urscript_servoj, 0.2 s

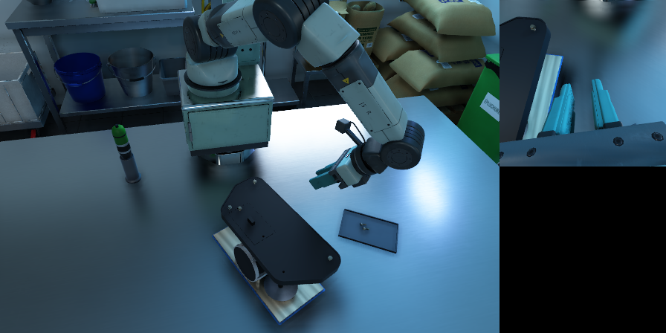R joints -17 57 28 87 -27 83 12, 358 177 926, -43 -46 -77, -69 72 -4, 25. Camera 883 -114 1517, -70 16 -69, 20 98 2
servoj([-0.2890, 1.0013, 0.4873, 1.5213, -0.4682, 1.4494, 0.2103])
rq_move(186)

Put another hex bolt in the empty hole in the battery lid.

servoj([-0.2747, 0.9836, 0.4861, 1.5078, -0.3837, 1.2922, 0.3565])
rq_move(194)
